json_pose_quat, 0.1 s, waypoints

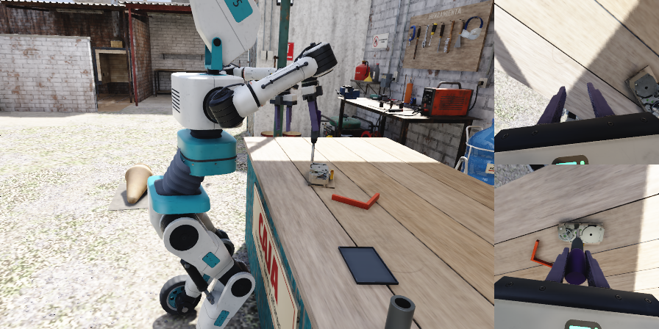R 486 -52 227, 19 -16 -97, 65 76 0, 36. L 484 235 163, 5 0 -100, 47 -88 3, 50. Base. Camera -241 -1159 479, 34 89 -31, 93 -35 3
{"right": {"position": [0.486, -0.052, 0.227], "rotation": [0.116, 0.342, 0.932, -0.041], "gripper": 0.036}, "left": {"position": [0.484, 0.235, 0.163], "rotation": [0.008, 0.969, 0.244, 0.025], "gripper": 0.050}, "base": [0.000, 0.000, 0.000]}

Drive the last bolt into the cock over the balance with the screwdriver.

{"right": {"position": [0.459, -0.105, 0.225], "rotation": [0.113, 0.343, 0.931, -0.042], "gripper": 0.026}, "left": {"position": [0.484, 0.234, 0.162], "rotation": [0.008, 0.969, 0.244, 0.026]}}
